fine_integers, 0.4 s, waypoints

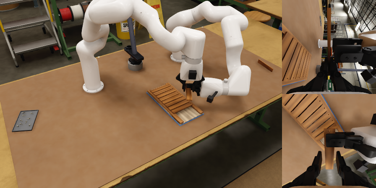R 530 6 181, 0 0 -100, 57 82 0, 36. L 507 44 148, -57 -82 0, 0 0 100, 5. Camera 1213 -668 900, -67 39 -64, 51 86 -1
53046,573,18110,-9450,-29935,-61,3633,50739,4383,14771,15213,-4768,-4723,473

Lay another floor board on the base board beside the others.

52992,715,17143,-9431,-29922,-114,3636,50737,4390,14780,15207,-4771,-4718,0
